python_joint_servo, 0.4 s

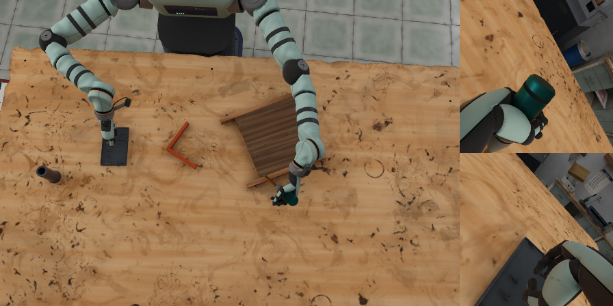R joints 75 73 -45 109 82 -89 83, 630 -257 37, 0 1 -100, 100 -5 0, 2, tips 15 29 90, 15 51 92, 6 36 62. L joints 95 53 -41 33 -97 61 -111, 852 317 161, 53 -84 -13, -54 -45 72, 0, tips 14 -44 99, 20 -44 104, 4 -34 100. Torso joints 81. Base. Camera 1035 175 1466, -25 -1 -97, -5 100 1
right.servo_j([1.311, 1.276, -0.787, 1.907, 1.433, -1.562, 1.455])
right.gripper.move(0.002)
right.move_thumb(0.015, 0.029, 0.090)
right.move_index(0.015, 0.051, 0.092)
right.move_middle(0.006, 0.036, 0.062)
left.servo_j([1.656, 0.932, -0.707, 0.583, -1.688, 1.058, -1.935])
left.gripper.move(0.000)
left.move_thumb(0.014, -0.044, 0.099)
left.move_index(0.020, -0.044, 0.104)
left.move_middle(0.004, -0.034, 0.100)
torso.move(0.081)
base.move(0.000, 0.000, 0.000)

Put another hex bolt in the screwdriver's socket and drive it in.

right.servo_j([1.291, 1.234, -0.808, 1.903, 1.373, -1.550, 1.480])
right.move_thumb(0.015, 0.029, 0.091)
right.move_index(0.015, 0.050, 0.092)
left.servo_j([1.625, 0.951, -0.712, 0.660, -1.701, 1.035, -1.872])
left.move_thumb(0.025, -0.060, 0.089)
left.move_index(0.016, -0.025, 0.094)
left.move_middle(0.004, -0.032, 0.099)
